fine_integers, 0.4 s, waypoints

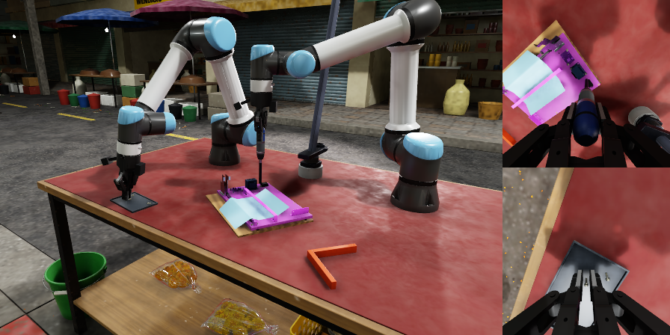R 615 -394 30, 7 -16 -98, -92 -39 0, 10. L 277 -67 216, 1 -1 -100, -92 -39 0, 29. Camera 1262 600 482, -77 -55 -31, -58 81 0
61507,-39368,2973,25277,-16797,2217,1027,27726,-6661,21604,26153,-17382,114,2920

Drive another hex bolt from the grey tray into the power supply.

61433,-39439,2873,25277,-16802,2236,1027,27781,-6730,23932,26141,-17390,120,0
